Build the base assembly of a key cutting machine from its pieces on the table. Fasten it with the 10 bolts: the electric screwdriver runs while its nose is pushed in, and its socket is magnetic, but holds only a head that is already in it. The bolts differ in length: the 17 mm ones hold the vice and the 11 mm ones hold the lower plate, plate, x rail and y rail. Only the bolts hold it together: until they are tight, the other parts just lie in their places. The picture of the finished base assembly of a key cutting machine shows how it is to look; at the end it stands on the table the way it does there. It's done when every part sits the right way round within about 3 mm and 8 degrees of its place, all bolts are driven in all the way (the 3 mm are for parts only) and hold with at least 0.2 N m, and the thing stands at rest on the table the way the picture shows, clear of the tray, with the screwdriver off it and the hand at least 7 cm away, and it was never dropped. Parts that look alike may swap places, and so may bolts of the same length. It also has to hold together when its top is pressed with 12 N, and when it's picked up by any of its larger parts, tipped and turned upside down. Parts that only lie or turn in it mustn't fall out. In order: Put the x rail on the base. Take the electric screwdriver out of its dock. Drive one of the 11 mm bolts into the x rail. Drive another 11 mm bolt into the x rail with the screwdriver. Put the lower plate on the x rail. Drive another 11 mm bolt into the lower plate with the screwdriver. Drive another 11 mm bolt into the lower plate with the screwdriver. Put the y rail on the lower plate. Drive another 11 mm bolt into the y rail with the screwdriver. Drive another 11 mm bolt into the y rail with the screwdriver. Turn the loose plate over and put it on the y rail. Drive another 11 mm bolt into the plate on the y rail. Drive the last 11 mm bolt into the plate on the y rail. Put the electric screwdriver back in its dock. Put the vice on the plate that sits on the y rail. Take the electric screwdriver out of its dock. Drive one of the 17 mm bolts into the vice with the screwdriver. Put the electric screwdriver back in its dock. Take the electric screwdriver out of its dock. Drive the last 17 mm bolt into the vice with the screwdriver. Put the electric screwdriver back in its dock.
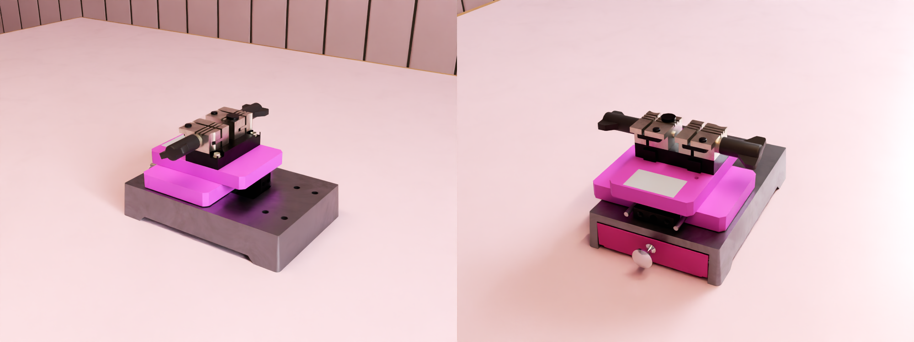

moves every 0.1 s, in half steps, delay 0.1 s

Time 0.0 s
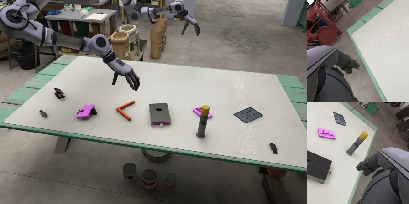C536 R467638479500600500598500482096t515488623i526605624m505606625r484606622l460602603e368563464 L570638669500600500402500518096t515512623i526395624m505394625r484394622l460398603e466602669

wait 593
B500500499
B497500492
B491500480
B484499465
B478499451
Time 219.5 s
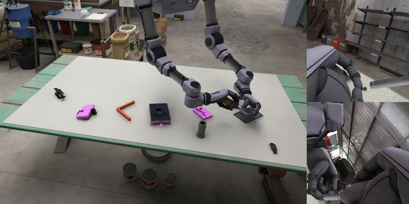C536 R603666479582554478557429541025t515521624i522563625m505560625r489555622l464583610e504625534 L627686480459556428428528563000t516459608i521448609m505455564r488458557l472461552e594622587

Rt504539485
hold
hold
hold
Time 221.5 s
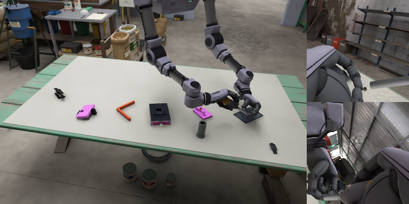C536 R603666479582554478557429541025t515521624i522562625m505560625r489555622l464583610e504625534 L627686480459556428428528563000t516459608i521448609m505455564r488458557l472461552e594622587

hold
hold
hold
hold
hold
hold
hold
hold
hold
hold
hold
Rt505540485
hold
hold
hold
hold
hold
hold
hold
hold
Rm500488494
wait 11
L500498500498496500500
L502496500494494499500
L498492500492492500500
L498492500492492500500
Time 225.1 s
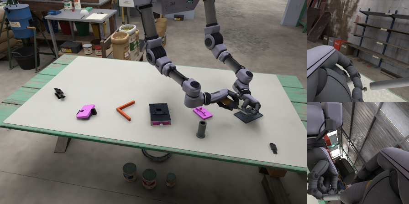C536 R603666479582554478558429541025t515521624i522562625m505560625r489555622l464583610e504625534 L627686480461554426426530560000t516459608i521448609m505455564r488458557l472461552e594623587

L494494499
L496496499
L498498499498500500500
hold
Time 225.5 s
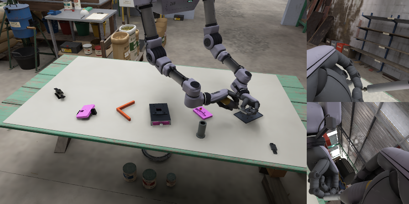C536 R603666479582554478557429541025t515521624i522562625m505560625r489555622l464583610e504625534 L626684479463552423424531557000t516459608i521448609m505455564r488458557l472461552e593623589

hold
hold
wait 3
L498498499t502497499i500503498
Lm500500501r500500501
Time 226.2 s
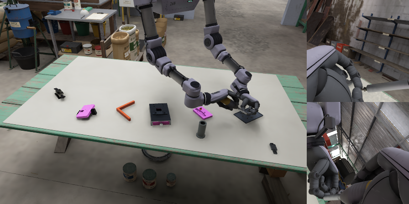C536 R603666479582554478557429541025t515521624i522562625m505560625r489555622l464583610e504625534 L626684479463551423424531557000t516459608i521448609m505455564r488458557l472461552e593623589

L496498499l500500501
L498498499t501498499m500500502
L498498499r500500501
L498498499i500502499l500500501
